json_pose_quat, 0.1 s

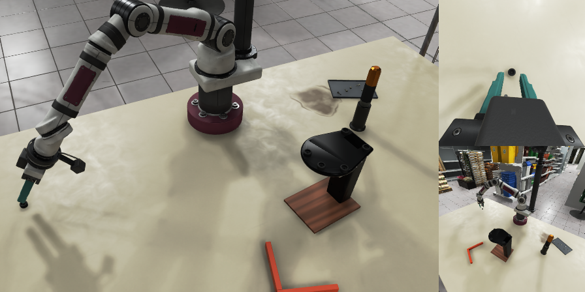R 133 -562 57, -24 -44 -87, -88 47 0, 30. Camera 937 -445 871, -65 32 -69, 42 91 2
{"arm": {"position": [0.133, -0.562, 0.057], "rotation": [0.221, 0.498, -0.829, 0.131], "gripper": 0.030}}

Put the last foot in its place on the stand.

{"arm": {"position": [0.133, -0.562, 0.056], "rotation": [0.217, 0.498, -0.829, 0.129]}}
